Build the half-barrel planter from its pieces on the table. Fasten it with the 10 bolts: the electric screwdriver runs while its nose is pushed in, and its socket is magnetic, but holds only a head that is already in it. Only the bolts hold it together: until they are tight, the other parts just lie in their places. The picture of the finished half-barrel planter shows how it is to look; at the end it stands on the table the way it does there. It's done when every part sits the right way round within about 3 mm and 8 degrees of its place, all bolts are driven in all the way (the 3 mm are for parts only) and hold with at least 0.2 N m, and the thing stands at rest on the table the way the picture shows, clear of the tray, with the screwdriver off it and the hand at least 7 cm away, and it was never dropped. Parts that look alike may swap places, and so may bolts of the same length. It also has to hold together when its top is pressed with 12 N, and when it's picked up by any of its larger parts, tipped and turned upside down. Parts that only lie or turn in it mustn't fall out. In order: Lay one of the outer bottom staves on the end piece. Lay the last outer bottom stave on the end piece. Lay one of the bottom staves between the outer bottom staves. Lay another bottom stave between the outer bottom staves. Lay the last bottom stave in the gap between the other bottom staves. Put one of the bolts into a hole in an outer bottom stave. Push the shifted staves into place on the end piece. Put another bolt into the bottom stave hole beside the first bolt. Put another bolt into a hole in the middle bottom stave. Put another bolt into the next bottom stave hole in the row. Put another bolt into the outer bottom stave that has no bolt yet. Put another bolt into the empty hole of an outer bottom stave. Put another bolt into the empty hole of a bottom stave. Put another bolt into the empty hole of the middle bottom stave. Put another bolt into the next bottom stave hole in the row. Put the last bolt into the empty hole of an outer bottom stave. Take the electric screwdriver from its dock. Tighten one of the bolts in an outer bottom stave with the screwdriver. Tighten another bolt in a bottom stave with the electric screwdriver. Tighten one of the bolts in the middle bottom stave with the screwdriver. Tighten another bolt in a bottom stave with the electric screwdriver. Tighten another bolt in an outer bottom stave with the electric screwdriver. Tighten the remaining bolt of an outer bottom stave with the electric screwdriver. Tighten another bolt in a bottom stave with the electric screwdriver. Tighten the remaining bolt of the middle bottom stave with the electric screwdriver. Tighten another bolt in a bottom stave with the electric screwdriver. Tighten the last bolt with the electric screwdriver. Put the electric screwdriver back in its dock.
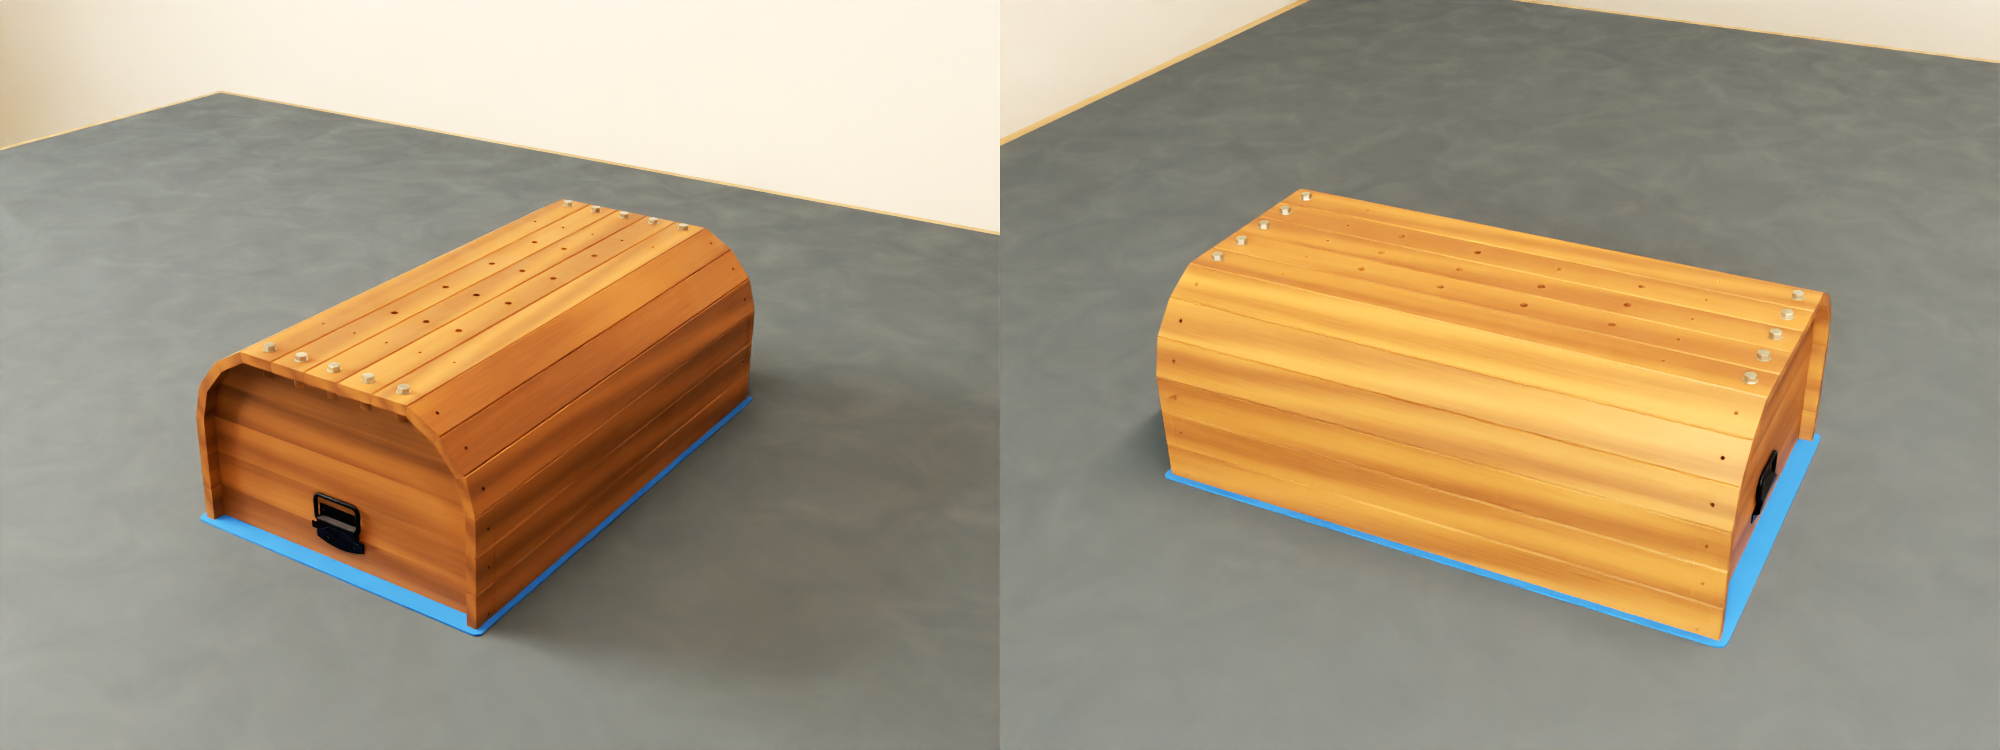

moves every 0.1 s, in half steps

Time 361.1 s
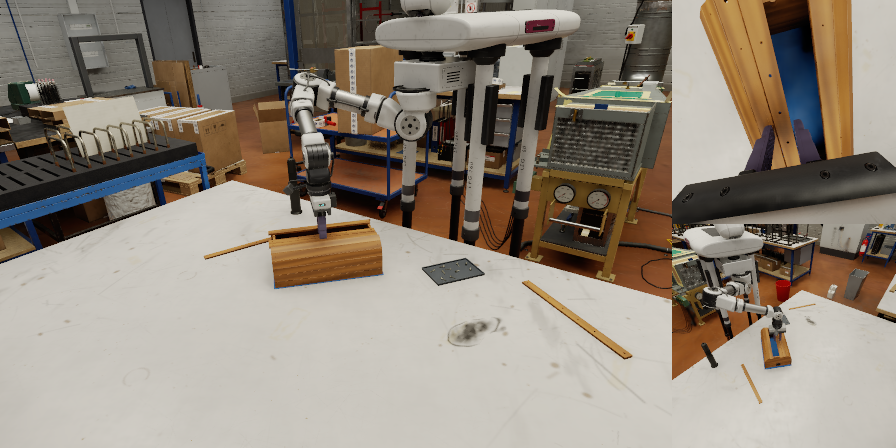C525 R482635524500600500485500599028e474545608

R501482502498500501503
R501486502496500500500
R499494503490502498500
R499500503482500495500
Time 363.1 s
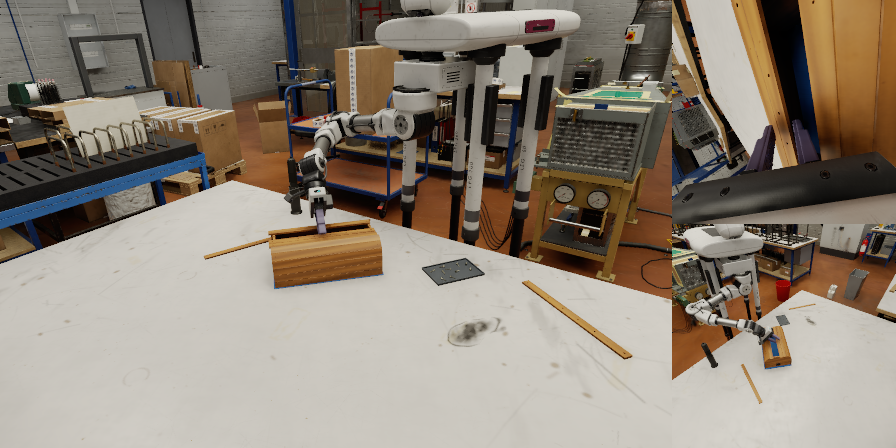C525 R482637524511567427490574566026e499585653

R500502496498500501494
hold
R500500500
hold
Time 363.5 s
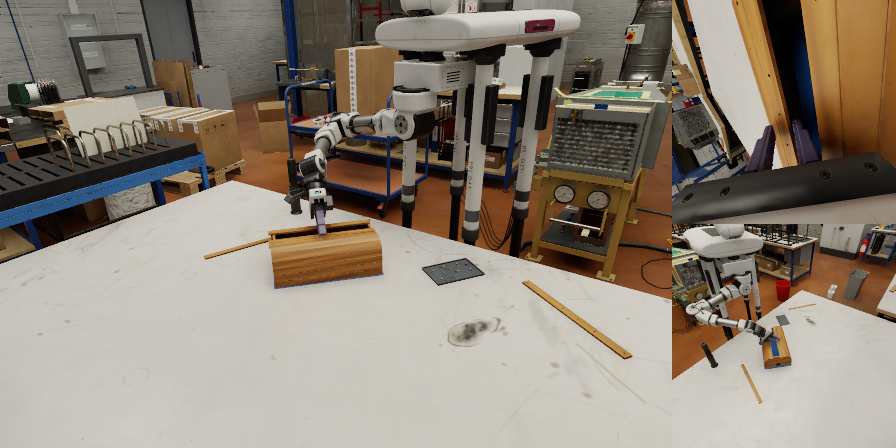C525 R482637523511567426490575566026e499585653

hold
R500500500502500499494
hold
R500500500500500500495
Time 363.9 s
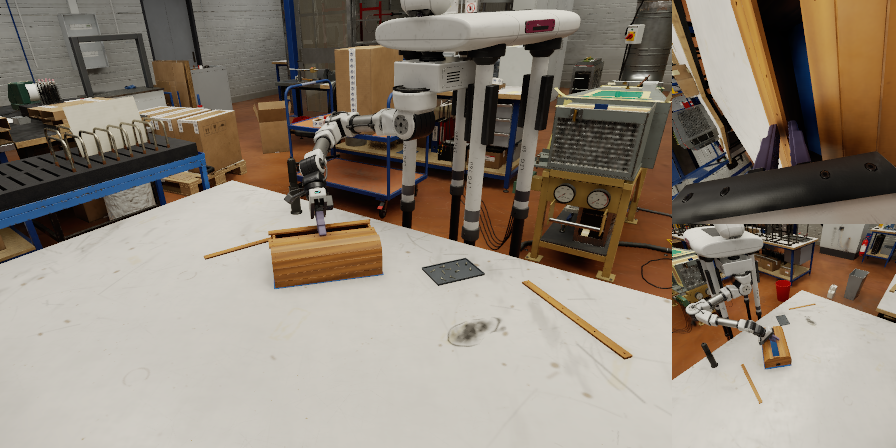C525 R482637523511567427490574566014e499585653

hold
R500504500500500500497
hold
R501506502502500499497
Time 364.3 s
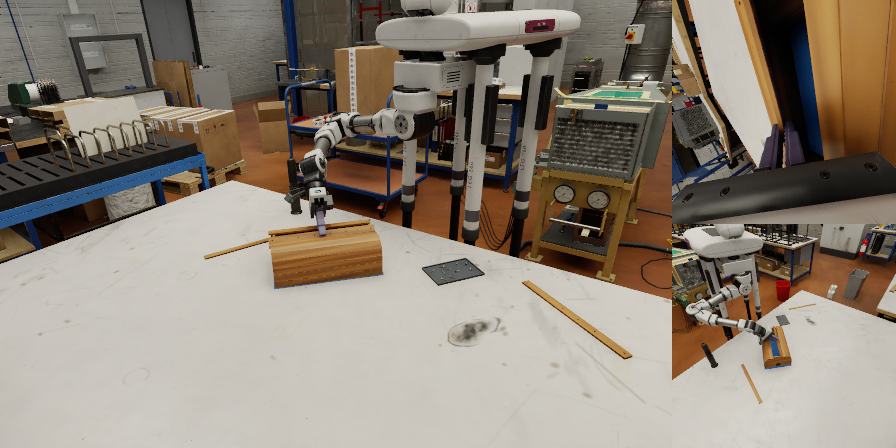C525 R482636523511566426489575565005e499585653

hold
hold
R500506500502502499504
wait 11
R500502500
R501488502
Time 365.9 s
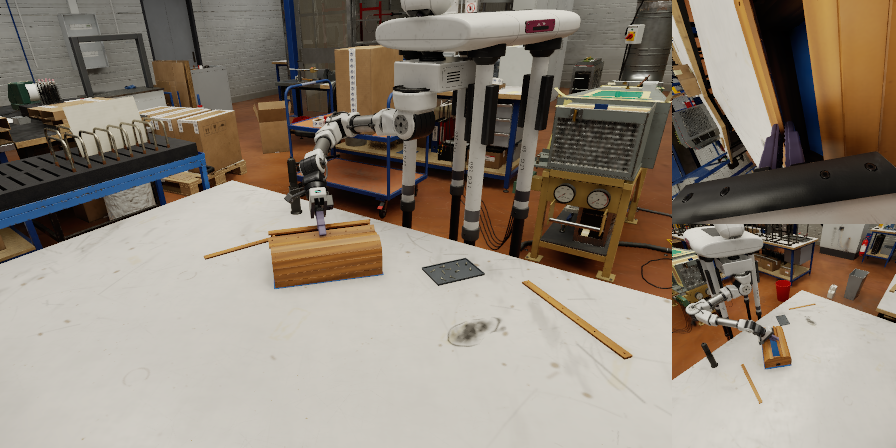C525 R482637523511566426490575566005e499585653

R501474502504500500500
R501472502507500501500
R499482503514500502500
R498492505529500504500
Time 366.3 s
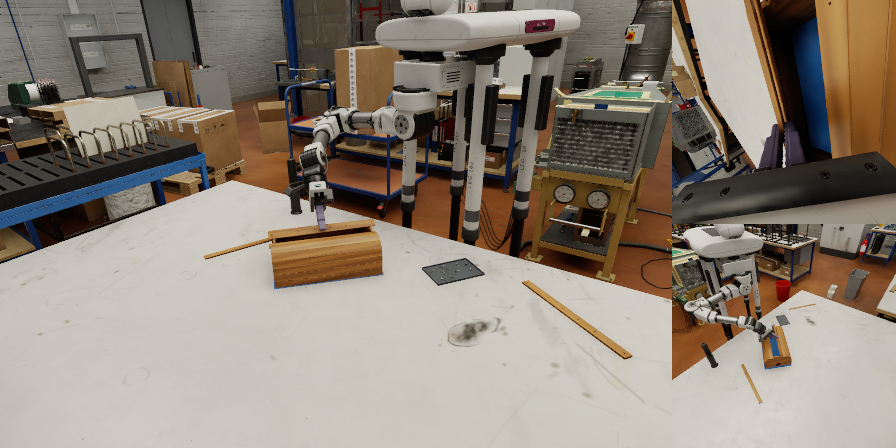C525 R482632524510571430490571570005e497578652

R498496510541498507500
R499498512550498507500
R497498512554500507500
R497494512555500509500
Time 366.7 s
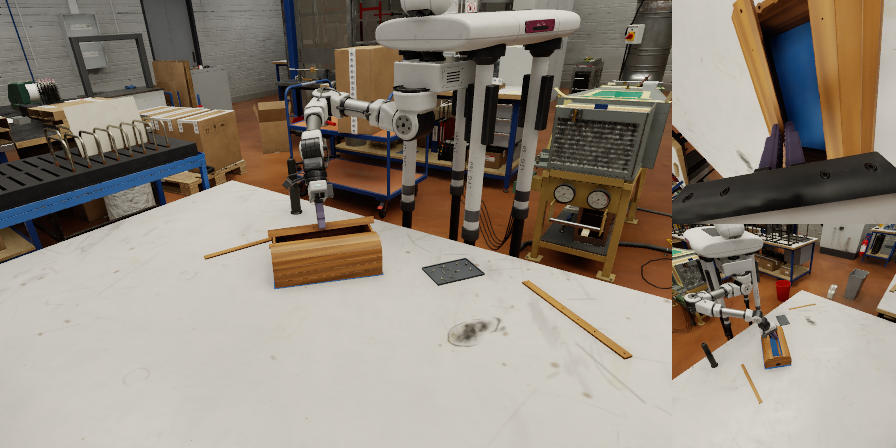C525 R482631526507590457487544589005e486558639

R498494514556500510500
R498494514558500510500e460428390
R496496515557500508500e461462392
R498502514557500508500e464486393
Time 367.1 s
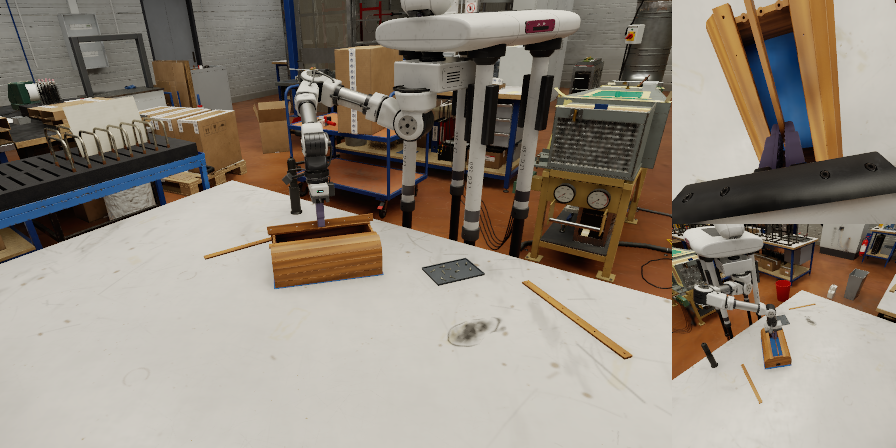C525 R481630529500600496485504599005e478544618

R499508516557500508500e468494389
R499512516557500508500e469512391
R498512514555500509500e473518391
R498512514555500509500
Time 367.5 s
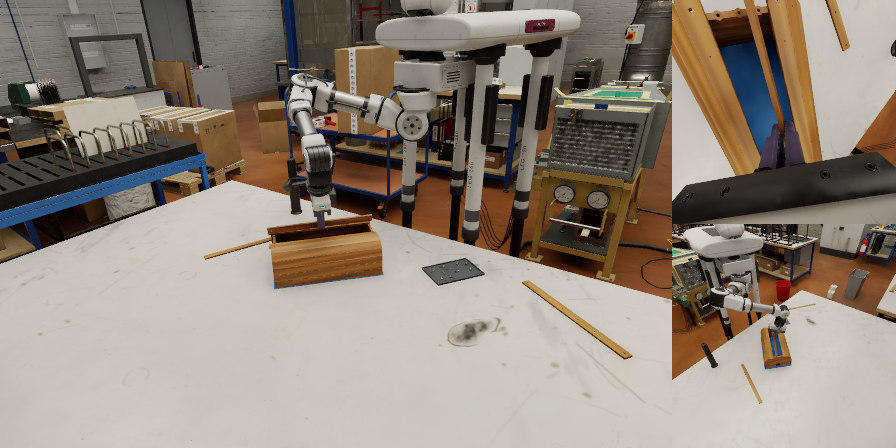C525 R481631532495594535486465593005e471545595

R497510512554500510500
R499508512548500508500e504500398
R500506509538500506500
R499504507529500504500
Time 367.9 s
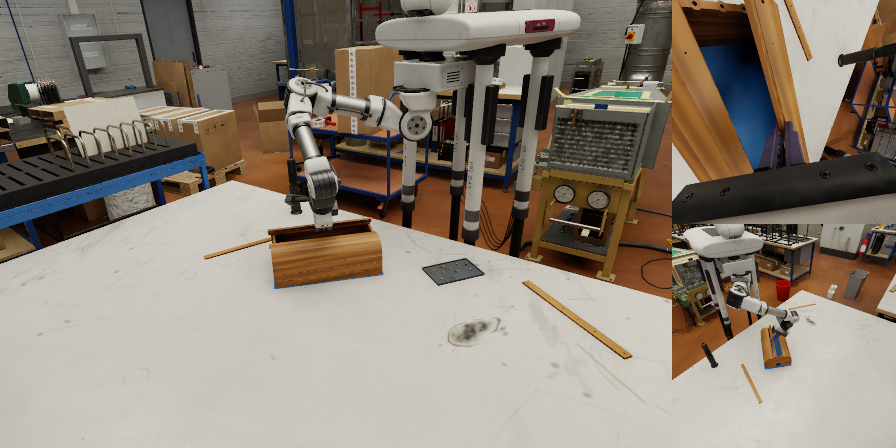C525 R480633535490576564489435575005e471546575

R498506505520500504500
R499510503512500501500
R500512500
R500510500
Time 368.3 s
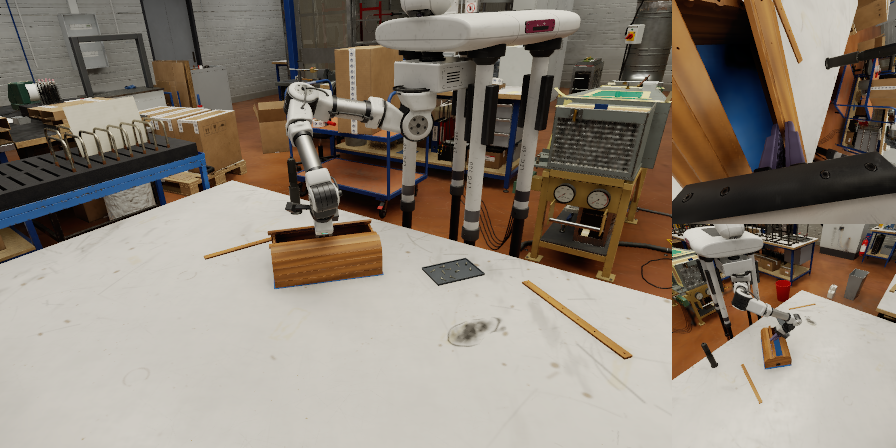C525 R480635535489569571490428569005e471548570

R500506500
hold
R500502500500500500515
hold
R499500503
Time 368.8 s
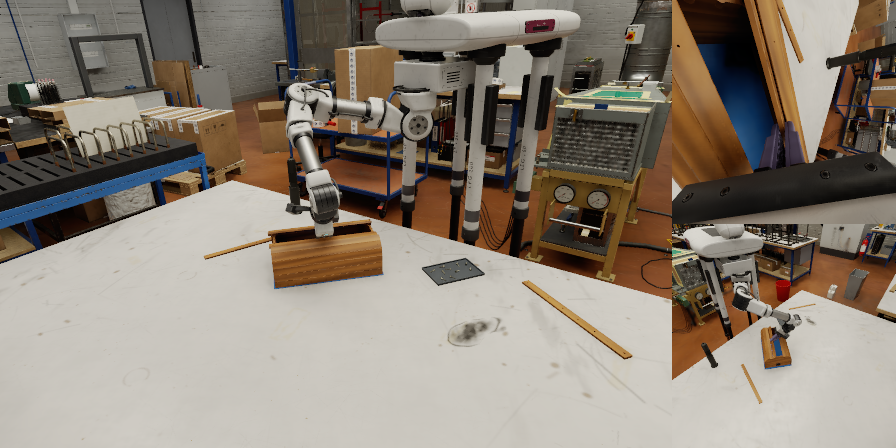C525 R480636535489569571490428569005e471549569

R500500504
R500500504500500500518
hold
hold
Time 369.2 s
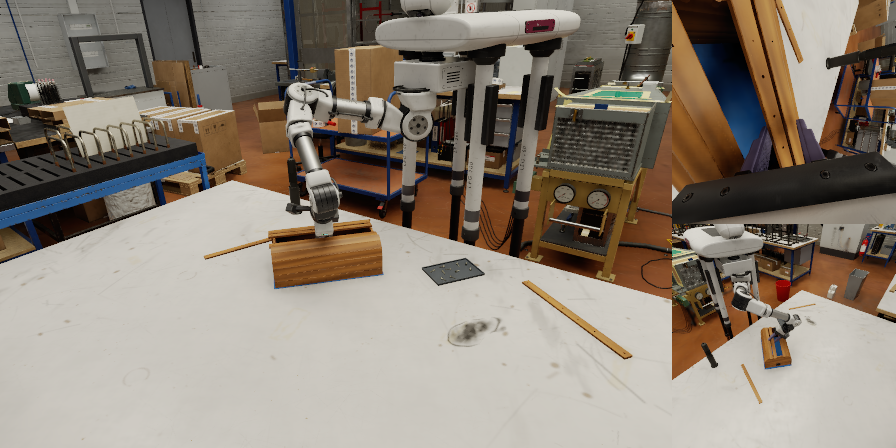C525 R480636536489569571490428569034e471549570

hold
R501498497
R502490490
R503482483
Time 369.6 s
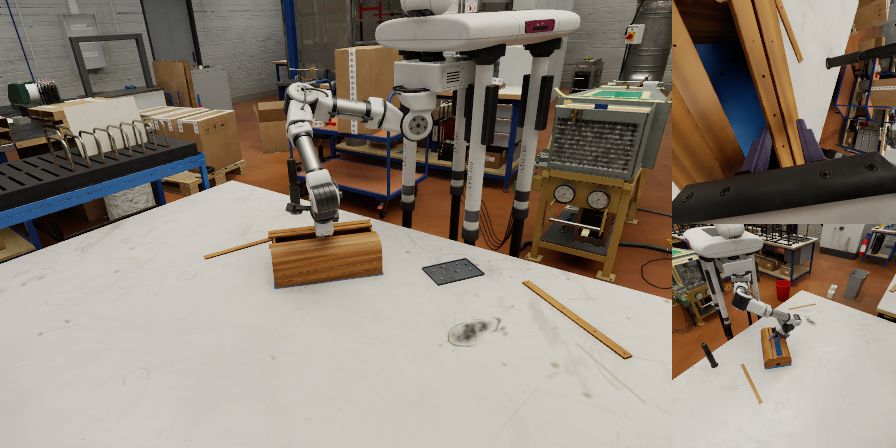C525 R480635535489569571490428569034e471548569

R502480481495500498500
R501484484488500497500
R501490493476500496500
R501496497464500495494
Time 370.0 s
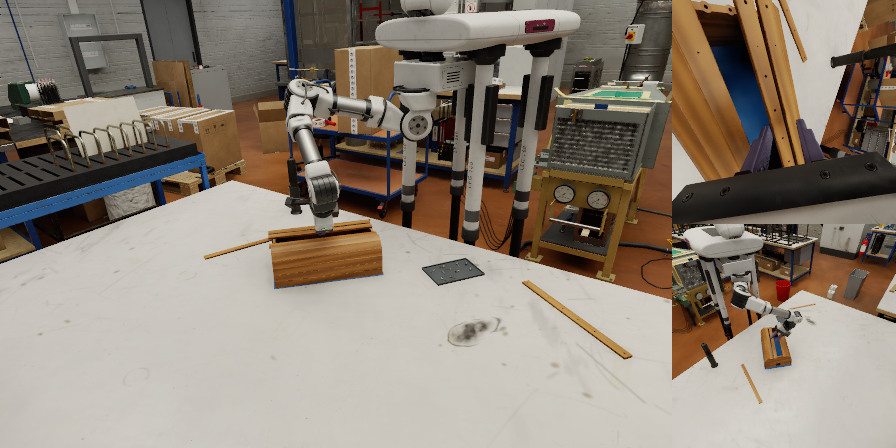C525 R481632532490576565489434575034e472546572

R500498500454500493500
R499498498447500492500
R501498497445500491500
R501498497445500491500
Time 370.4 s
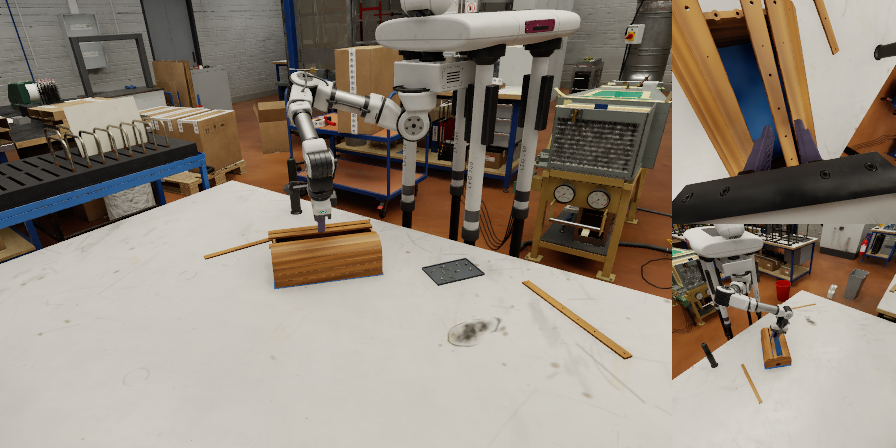C525 R481631532494594535486465593028e472543594

R502498499452500492494
R501498497459500493500
R502500495469500495494
R504506489479500497500
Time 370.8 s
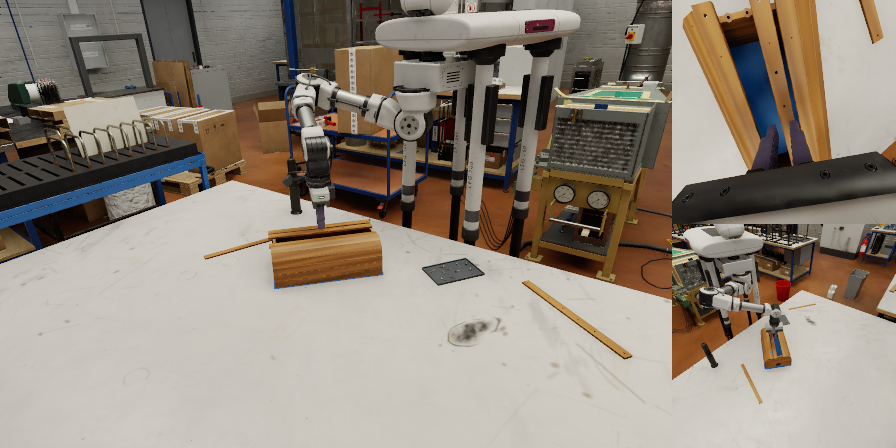C525 R481631531499600505485495599016e475546614

R507516479488500499494
R511526472
R506532481500500500497
R501530497
